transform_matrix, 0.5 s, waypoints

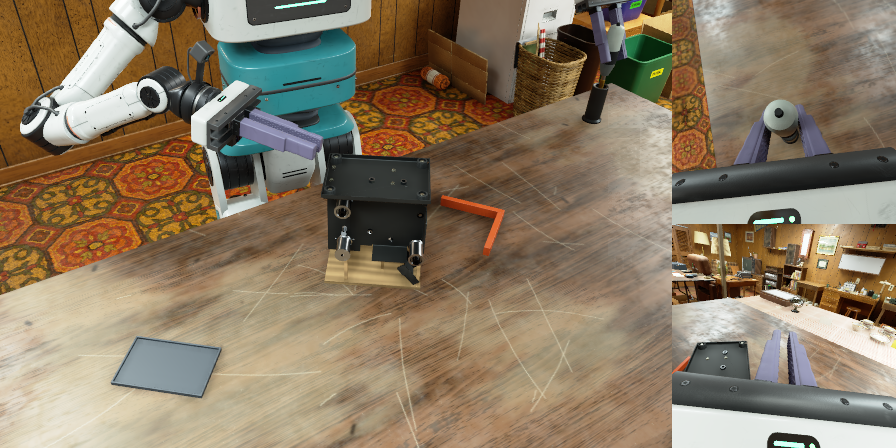R 499 -108 315, 70 70 -16, 71 -71 0, 12. L 176 772 178, 58 0 -81, 0 -100 0, 37. Base. Camera 1245 -359 798, -73 28 -63, 37 93 -1
right matrix: 0.114 0.705 0.700 0.499 0.109 -0.709 0.697 -0.108 0.988 -0.004 -0.158 0.315; gripper: 0.012
left matrix: 0.814 -0.002 0.580 0.176 -0.002 -1.000 -0.001 0.772 0.580 0.000 -0.814 0.178; gripper: 0.037
base: 0.000 0.000 0.000

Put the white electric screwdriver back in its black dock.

right matrix: 0.112 0.705 0.700 0.499 0.106 -0.709 0.697 -0.109 0.988 -0.003 -0.154 0.315
left matrix: 0.821 -0.001 0.571 0.175 0.001 -1.000 -0.005 0.772 0.571 0.005 -0.821 0.137; gripper: 0.027
